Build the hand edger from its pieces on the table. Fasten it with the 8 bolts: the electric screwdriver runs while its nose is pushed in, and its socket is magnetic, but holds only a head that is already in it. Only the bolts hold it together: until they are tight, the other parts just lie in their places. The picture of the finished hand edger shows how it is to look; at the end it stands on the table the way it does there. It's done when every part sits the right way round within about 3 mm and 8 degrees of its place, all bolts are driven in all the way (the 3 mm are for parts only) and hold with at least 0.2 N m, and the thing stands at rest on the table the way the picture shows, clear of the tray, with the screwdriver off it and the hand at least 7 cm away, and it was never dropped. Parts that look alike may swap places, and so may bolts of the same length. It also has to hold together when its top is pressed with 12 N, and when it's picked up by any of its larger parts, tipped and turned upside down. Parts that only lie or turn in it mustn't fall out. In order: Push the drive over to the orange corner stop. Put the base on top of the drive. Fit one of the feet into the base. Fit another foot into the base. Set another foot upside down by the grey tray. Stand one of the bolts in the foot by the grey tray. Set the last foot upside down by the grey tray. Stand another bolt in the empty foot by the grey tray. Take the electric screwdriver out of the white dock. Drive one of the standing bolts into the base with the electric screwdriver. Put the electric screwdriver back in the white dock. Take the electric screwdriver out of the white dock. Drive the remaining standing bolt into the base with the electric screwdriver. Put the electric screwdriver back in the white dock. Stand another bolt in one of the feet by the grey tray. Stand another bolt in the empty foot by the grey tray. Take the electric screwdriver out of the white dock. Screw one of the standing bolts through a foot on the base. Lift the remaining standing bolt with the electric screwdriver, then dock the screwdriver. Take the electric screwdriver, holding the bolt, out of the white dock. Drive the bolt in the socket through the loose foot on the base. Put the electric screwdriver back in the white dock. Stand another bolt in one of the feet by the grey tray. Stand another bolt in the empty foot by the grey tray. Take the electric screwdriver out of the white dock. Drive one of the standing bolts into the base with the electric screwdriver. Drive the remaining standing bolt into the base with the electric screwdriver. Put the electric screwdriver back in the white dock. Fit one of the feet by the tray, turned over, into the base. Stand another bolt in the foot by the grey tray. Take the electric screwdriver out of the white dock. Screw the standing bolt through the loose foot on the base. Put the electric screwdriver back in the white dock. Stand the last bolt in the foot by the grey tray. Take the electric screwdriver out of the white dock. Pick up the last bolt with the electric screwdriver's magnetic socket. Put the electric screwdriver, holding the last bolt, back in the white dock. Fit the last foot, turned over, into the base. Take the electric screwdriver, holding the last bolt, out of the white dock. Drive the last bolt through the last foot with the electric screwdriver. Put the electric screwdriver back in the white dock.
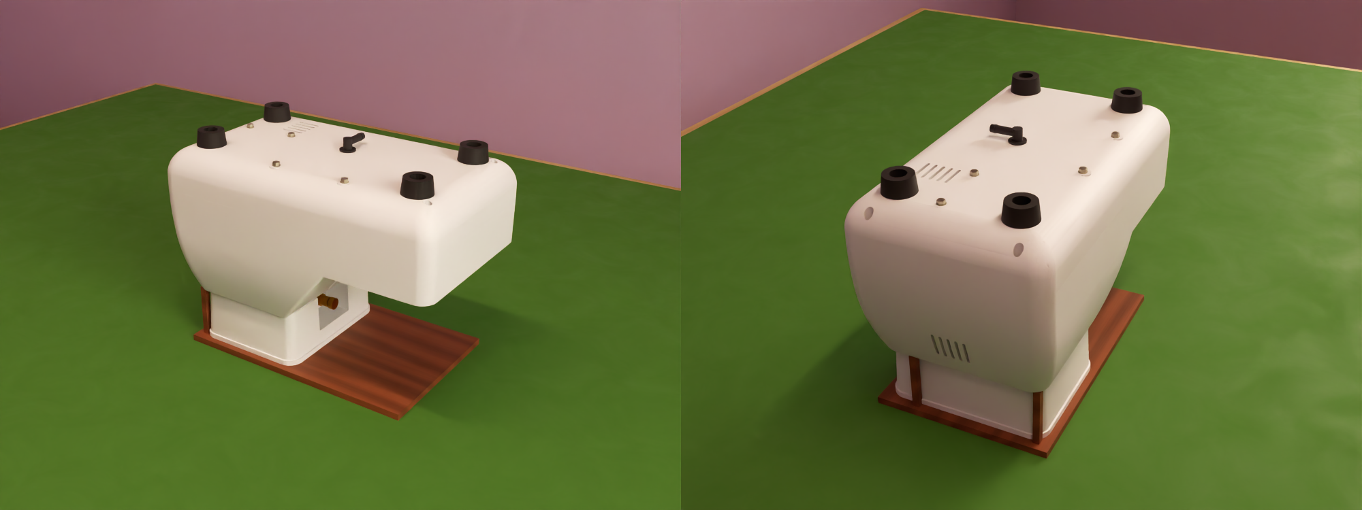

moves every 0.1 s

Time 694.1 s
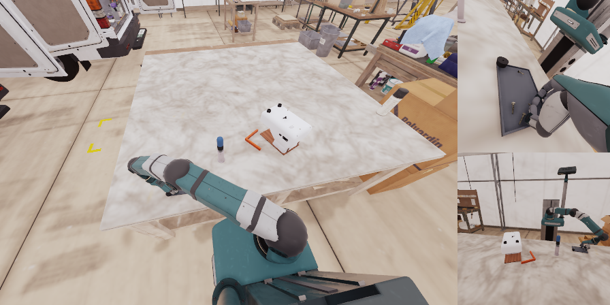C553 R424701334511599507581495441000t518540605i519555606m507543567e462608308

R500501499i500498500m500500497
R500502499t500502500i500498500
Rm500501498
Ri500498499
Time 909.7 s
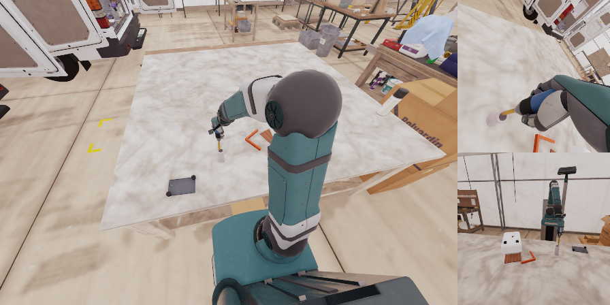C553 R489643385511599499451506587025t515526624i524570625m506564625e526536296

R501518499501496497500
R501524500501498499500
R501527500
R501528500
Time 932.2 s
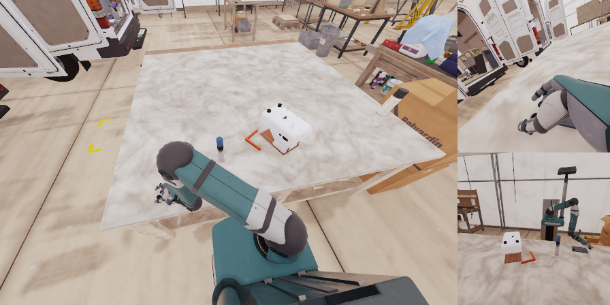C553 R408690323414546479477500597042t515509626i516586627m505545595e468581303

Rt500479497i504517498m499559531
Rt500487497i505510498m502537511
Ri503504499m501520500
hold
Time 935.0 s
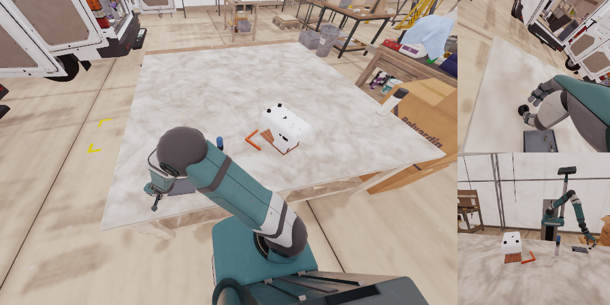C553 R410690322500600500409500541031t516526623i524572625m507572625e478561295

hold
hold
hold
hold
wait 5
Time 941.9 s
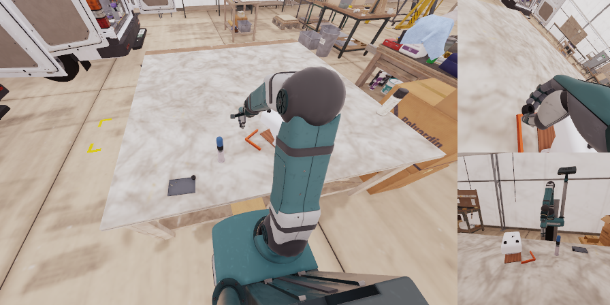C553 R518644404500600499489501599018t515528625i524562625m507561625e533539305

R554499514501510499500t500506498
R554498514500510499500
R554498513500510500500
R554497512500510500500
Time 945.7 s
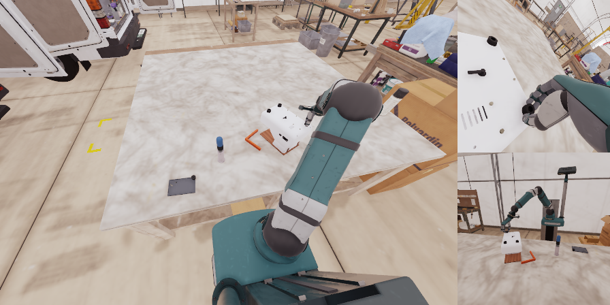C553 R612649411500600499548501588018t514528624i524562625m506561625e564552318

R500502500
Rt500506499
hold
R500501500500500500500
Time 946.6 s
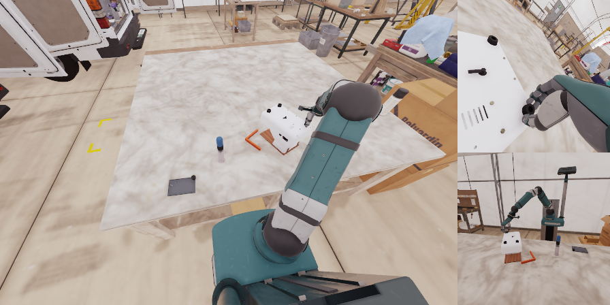C553 R612649412500600500548500588021t514527624i524563625m506563625e564552318

hold
Rt500495500i500507500m500506500
Rt501495500i500508500
Rt501495500
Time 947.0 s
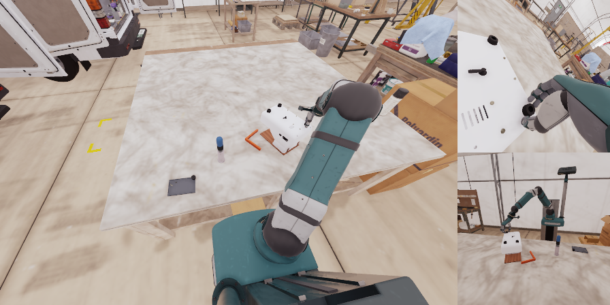C553 R612649412500600500548500588033t514522624i524571625m506569625e564552318

Ri500501500
Rt501493500i500503500m500505500
Rt501493500
Rt501493501
Rt501498501
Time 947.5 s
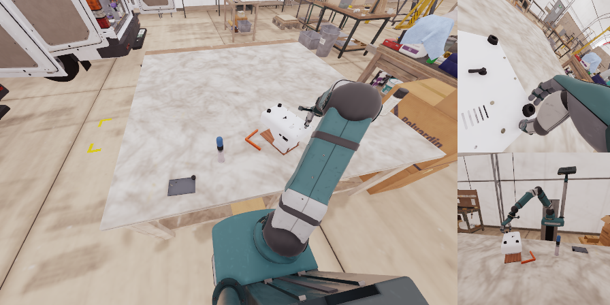C553 R612649411500600499548500588043t515516624i524574625m506574625e564552318

R500497500t500503500
R499489500t500505500
R499481499t500505500
R499480496
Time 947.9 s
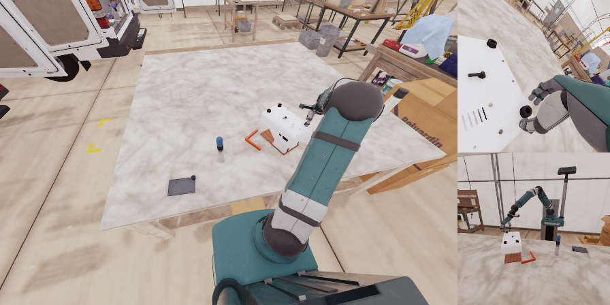C553 R612645411500600500548500588041t516518624i524574625m506574625e563550316

R499484495
R499492497
hold
hold
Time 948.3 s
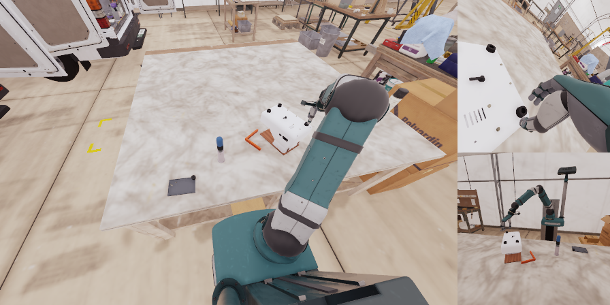C553 R611641410500600500548500588040t516520625i524574625m506574625e562548314

R500500500
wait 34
Rt499499500
Rt499495501i499506502m500494497
Rt499485501i496517502m499482485
Rt500475500i496525500m499471466
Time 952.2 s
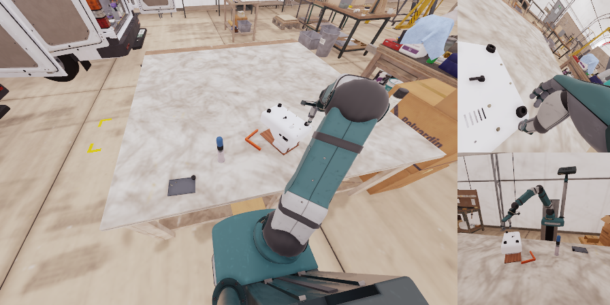C553 R611641410500600500548500588049t515510626i522587627m505561615e562548314

Rt500475498i493522497m500477460
Rt500483497i494514496m501489467
Rt500492498m501498486
Rm501499494
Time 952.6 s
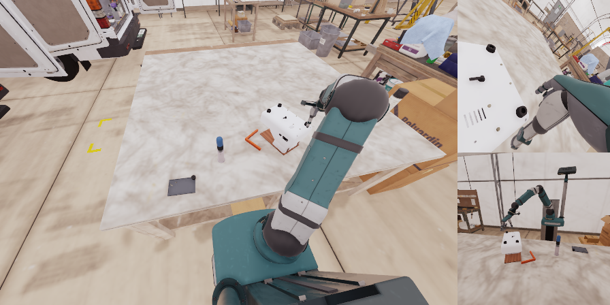C553 R611641410500600500548500588071t515489623i515605624m506543577e562548314

Ri500501500m500500497
hold
hold
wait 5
R496500500t500508502i499493502
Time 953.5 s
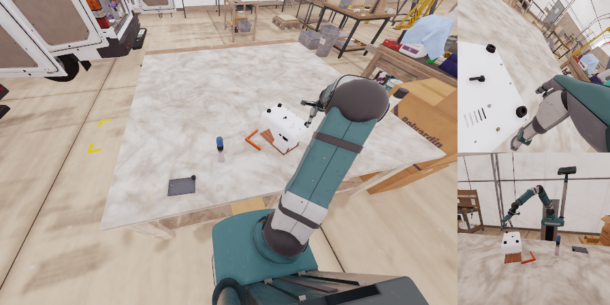C553 R611641410500600500548500588072t515488623i515606624m506544575e562548314

R486501500500498500500t500511501i499489501
R474502500500496500500t500513501i500487501
R461502500500494500500t500510497i500488495
R453502500500493500500t500510493i500488488
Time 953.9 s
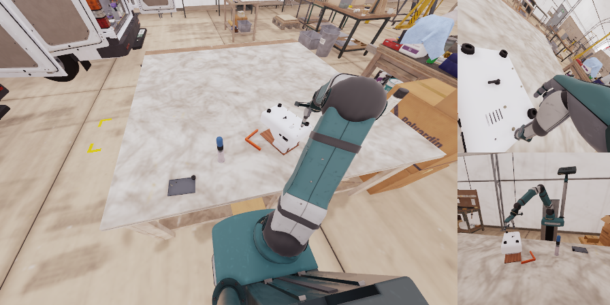C553 R601641410500600500543500590050t515502624i515590624m506544575e558546313

R448502499500492501500t500511485i501488483
R446502500500492501500t501510485i502490487
R445502500500491501500t501511489i501490494
R445503499500491501500t501512495i501490499
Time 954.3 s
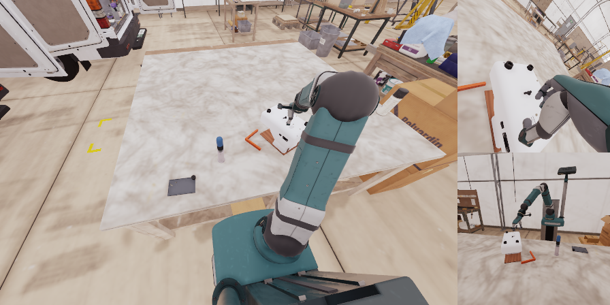C553 R579642410499600500531500595028t516516608i516575608m506544575e551543310

R445502498500491501500t501510498i501488500
R445502496500491501500t501510499i501488500
R447502493500491501500i501492500
R448502490500491501500i501495500
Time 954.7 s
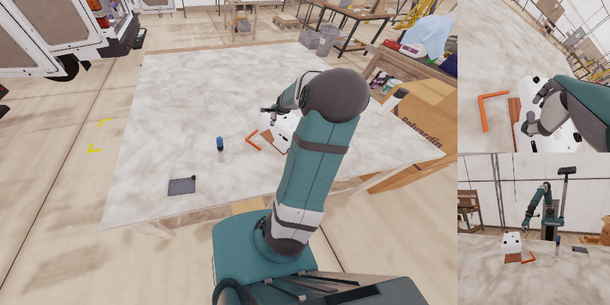C553 R556643408499600500518500598009t517529606i518561608m506543574e544540307

R447501489500491501500t500506500i500497500
R446502488500491501500i500499499
R447501488500491501500t500501498i501494497m500500499
R447501488500490501500t501506496i502489495m500500497
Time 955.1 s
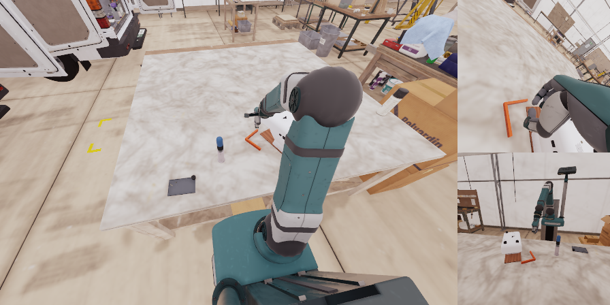C553 R537644403498600500506500600002t517534606i518559608m506543574e537538303

R447500486500490501500t502510493i503486492m500500497
R447500484500490501500t502510495i502491495m500500497
R447501482499490501500t500495504i499508505m500500499
R447502482499490501500t499498503m500500502
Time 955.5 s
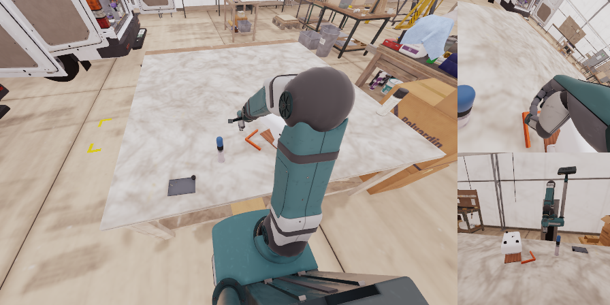C553 R513644396497600500489500599000t518538603i520551604m506543570e532537300

R449502480500489501500
R449502478500489501500t499500501i499503501m500500502
R448502478500489501500t500500501m500500502
R447503478499489501500
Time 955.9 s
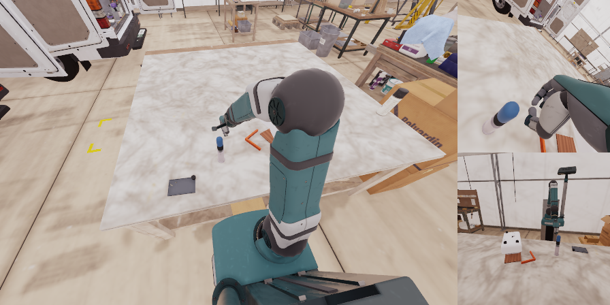C553 R492645388496600499473500596000t517536606i518558608m506543573e527536298

R448506477499490501500
R450511475499490502500
R454518474500490501500
R458524475500490501500
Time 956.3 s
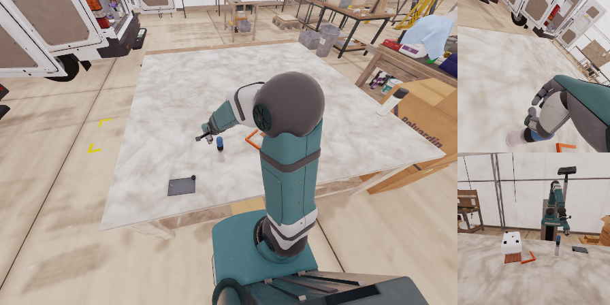C553 R471650378495600498458500591000t517536607i518558608m506543574e521537298

R461528475500491501500
R462531474499492501500
R464534474499492501500
R465535476500492501500
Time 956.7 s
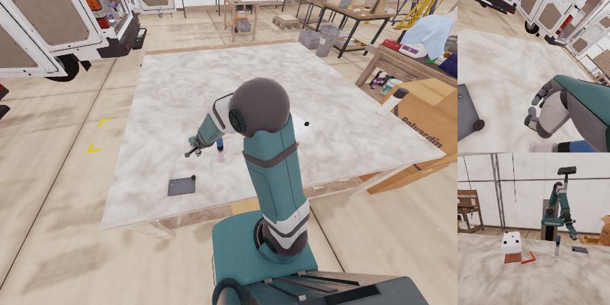C553 R458661369495600496448501585000t517536607i518558608m506543574e511542303

R465533476500492501500
R464531475500492501500
R464530475500492501500
R465531475499492501500
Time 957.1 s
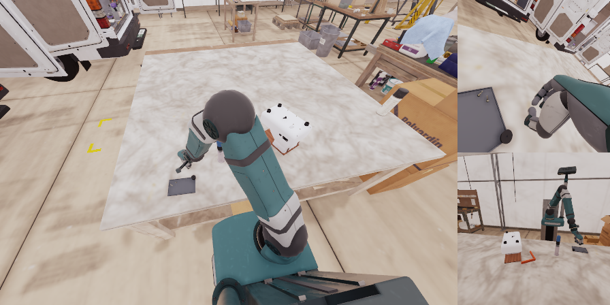C553 R441677357495600495436500577000t517536607i518558608m506543574e498550307

R467532475499493501500
R470530477500493501500
R476522482500495501500
R484514487500497501500
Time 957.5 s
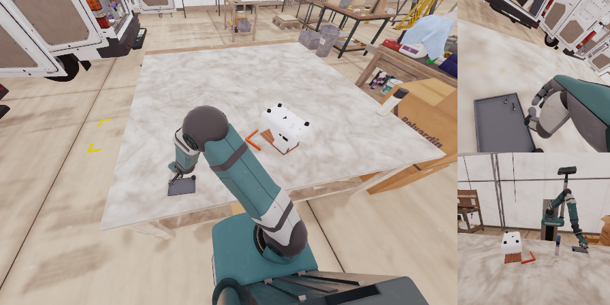C553 R430688349495600494429500571000t517536607i518558608m506543574e487559308

R492506493
hold
R499499499500500500500
hold
hold
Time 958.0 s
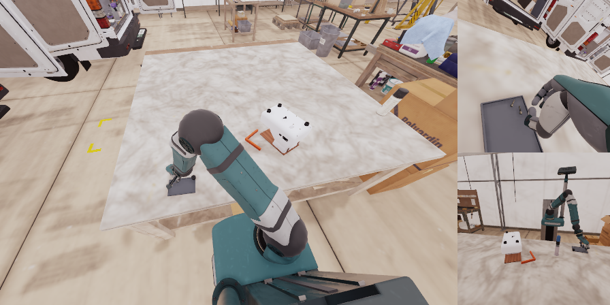C553 R427691347494600494428500569000t517536607i518558608m506543574e485561308

hold
R501500500
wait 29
Ri500499500
R499501499499502502500
R499502499498505504500t500501500
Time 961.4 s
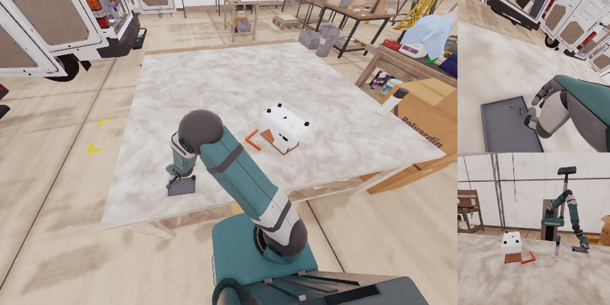C553 R426691346492599493430499571000t517536607i518558608m506543574e485561308

R499504498496508506500
R499505498495511508500t500502500i500499500
R498506498494513510500t500501499i500497499
R498507498494513511500t501503498i501495498m500500497
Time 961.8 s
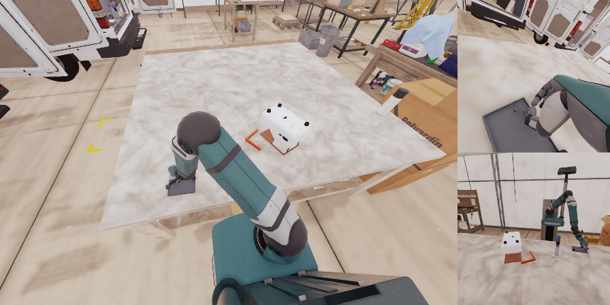C553 R425693345480597488441497581000t518538606i518557608m506543574e484563309

R498507498494513511500t501504497i501494497
R498508497493513512500m500500497
R497508497493513512500t500503499m500500497
R498508497493512511500m500500497
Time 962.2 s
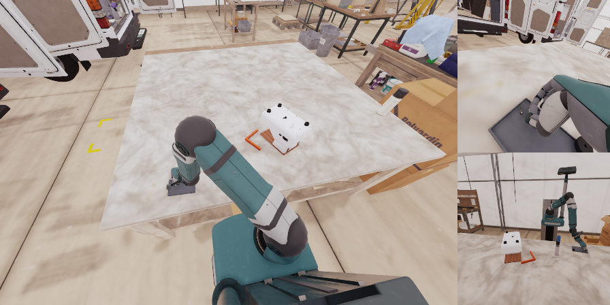C553 R423696344459590484460498592000t518540604i519552606m506543570e481567310

R498506498494510510500m500500497
R498506499495508508500t500503499i500497499m500500497
R499506500497505505500t500503499m500500497
R501508500t500504499m500500497
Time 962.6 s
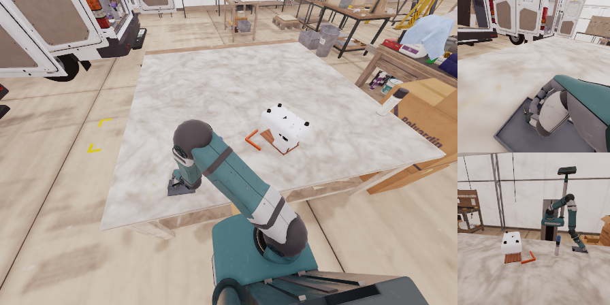C553 R422699343449584484470500595000t518541605i519552606m506543566e479571312

R503506501500501501500i501496499
R506502502500501500500m500501498
R508500502500501500500t501504498i501496498
R509499502500501500500t501505498i501496498m500501499
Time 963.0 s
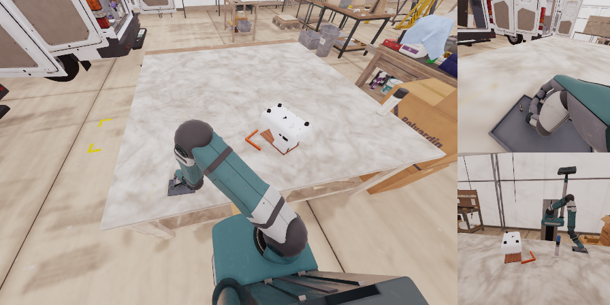C553 R425700344448584485471500596000t518541606i520552607m506544563e479572313

R509500502500502500500i500496498m500501499
R509500504
R510500504500502500500
R511500503500502500500
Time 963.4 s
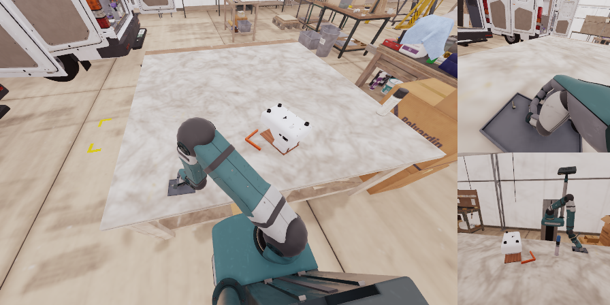C553 R429700346447584486474500597000t518541606i519552607m506545563e480572314

R510498502
R507495502500501500500
R504493503501499498500
R504493503503496495500
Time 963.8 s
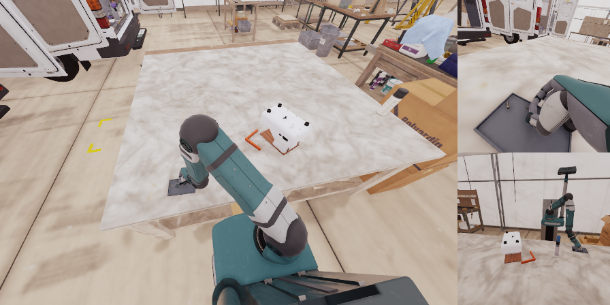C553 R431698347449585487474499596000t518541606i519552607m506545563e482569314

R505494503504493492500
R505494505506490489500
R506494506506489488500
R507494505506488488500
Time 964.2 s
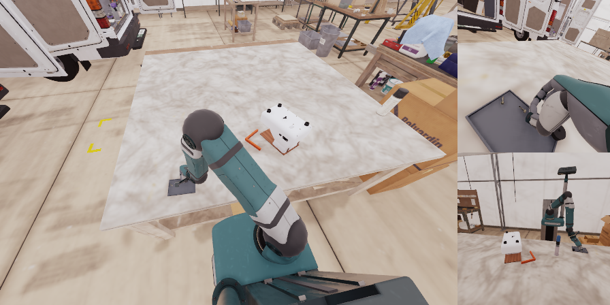C553 R434696348463592488462497592000t518541606i519552607m506545563e486565313

R507495505506487487500
R507494506506487488500
R507494506505488489500
R506494505505488489500
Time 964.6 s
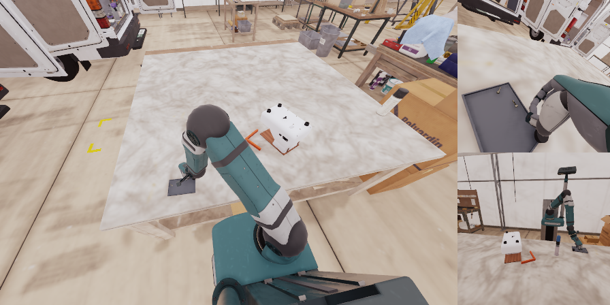C553 R438694351482598491445497583000t518541606i519552607m506545563e489561312

R504496504504490491500
R503497503503493494500
R502499502501496496500
hold
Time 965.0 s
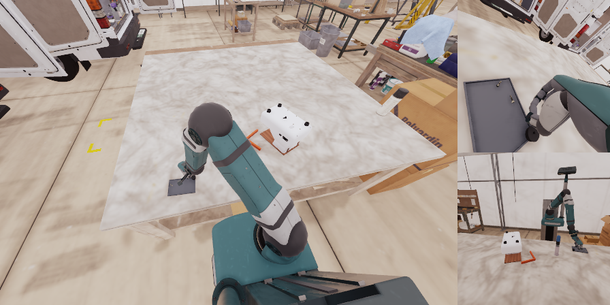C553 R440693352494600494435500576000t518541606i519552607m506545563e490560312

R500500500
hold
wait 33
R496502497502499502500t500503498i500497498m500500502
R492506493503498504500t500500499i500501499m500499505
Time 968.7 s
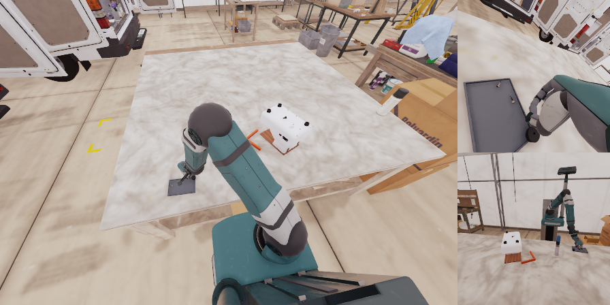C553 R439693352493600495435499576000t518541606i519552607m506545563e489560312

R487509490504497506500t500491502i499510501m500499509
R483510488505497508500t500496501i499505501m500499505
R485511489504497507500t500490501i499510501
R490510492503498505500m500500502
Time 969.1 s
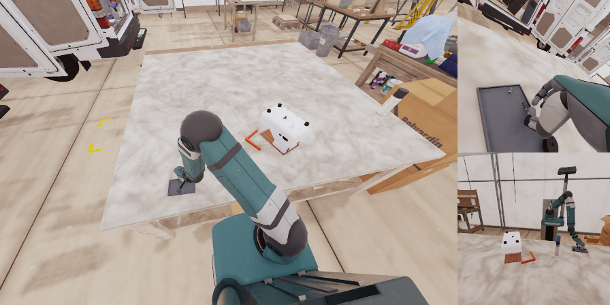C553 R433697348484599501432488573002t518535607i518559608m507543570e484565312

R494510496502499503500
R497511498m500500504
R498507500500500501500
R500503500
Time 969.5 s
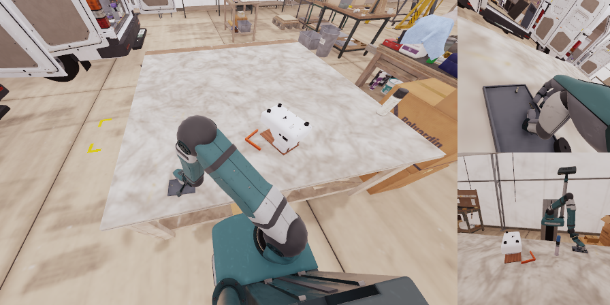C553 R431700347481598502432485572009t518530606i518565608m507543573e481569313

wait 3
Rt500498502
hold
hold
Rt501497502
hold
hold
R500502500
hold
Rt500503502i500495500
Rt500504501
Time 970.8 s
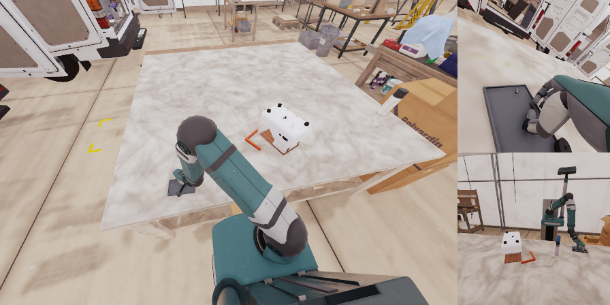C553 R430700347481598502432485572009t517530606i518564608m507543574e481569313

hold
Rt500499500i500499499
Rt501500499i501497498m500500499
Rt501502499i501496498m500500497
R500502501
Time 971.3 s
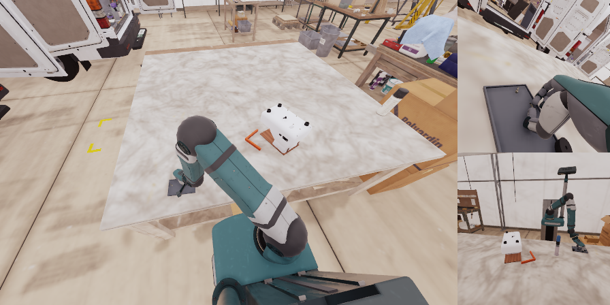C553 R431701347481598502432485572002t518534605i519558607m507543573e481569313

Rt500502500m500500497
Ri500498500m500500497
Rt500502500i500497500m500500497
Rt500502500m500500497
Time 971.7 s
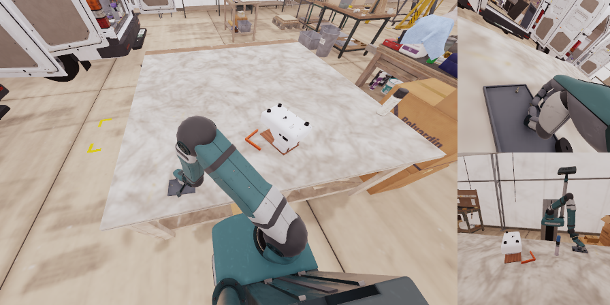C553 R430701347480598502432485572000t518536605i519555606m507543569e481569313

R501502500m500500497
Rt500502500i500499501m500500497
R501503500m500501498
Ri500499501
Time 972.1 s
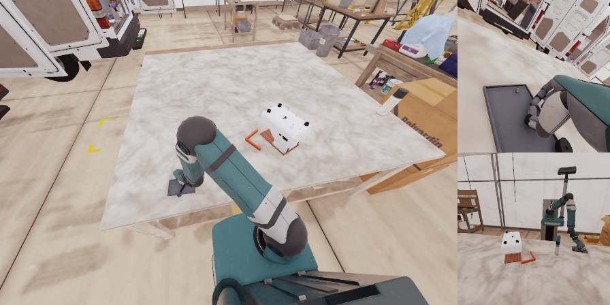C553 R430701347480598503432484572000t518537605i519553605m507544565e481569313

hold
R501502500
Rt500502500
R500502501
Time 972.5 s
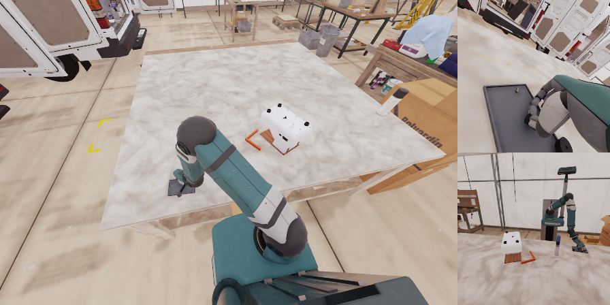C553 R431701347480598502432485572000t518538605i520552605m507544565e481569313

Ri500500502
hold
hold
Ri500500501
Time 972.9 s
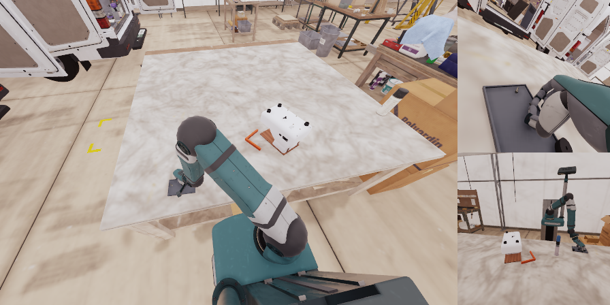C553 R430701347480598503432484572000t519538605i520551605m507544565e481569313

R501501500t500502499
hold
hold
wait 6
R500500500
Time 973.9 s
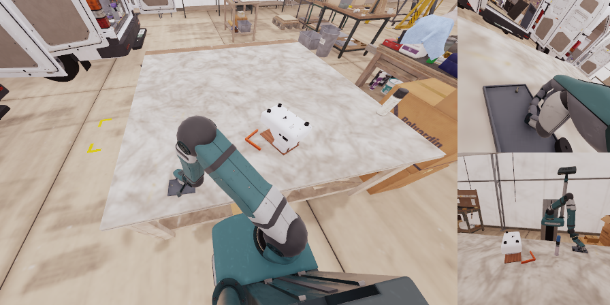C553 R431701347480598502432485572000t519539605i520551605m507544565e481569313

R500498500
R500496500i500499501
R500495500t500503499i500498500
R501496500m500500499
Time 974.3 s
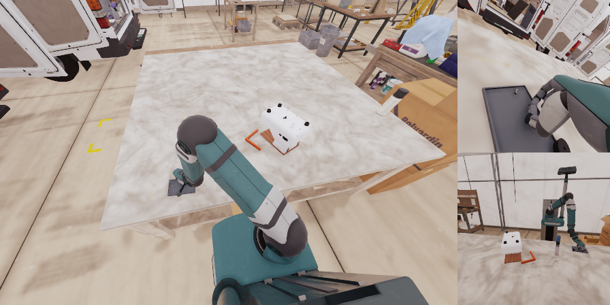C553 R431699347480598502432485572000t518539605i520551606m507544565e482568312

R500500500m500501498
Ri500498499
Rt500503499
hold
hold
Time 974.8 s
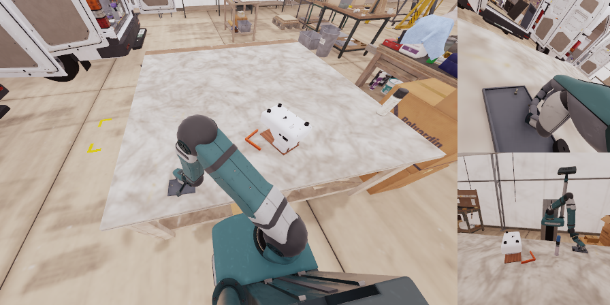C553 R430699347480598502432485572000t518540605i519551606m507545563e482568312

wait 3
R500499500
R501498500
R501497500
hold
